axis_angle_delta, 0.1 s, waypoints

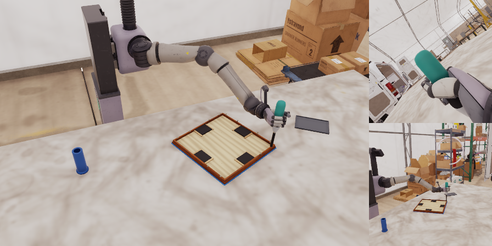R 489 -725 176, 72 -69 9, -69 -72 10, 0, tips 30 49 89, 16 28 65, 5 26 63, -7 23 60. Base. Camera -233 -1495 914, 28 74 -61, 94 -35 0

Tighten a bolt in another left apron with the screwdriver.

position: -0.1 -0.1 -0.6; rotation: 0.10 -0.91 -0.41 0.5; thumb: -0.2 1.2 -0.7; index: 0.0 0.9 -2.2; middle: -0.1 1.3 -1.6; ring: -0.2 1.2 -1.7
base: -0.1 0.0 0.0
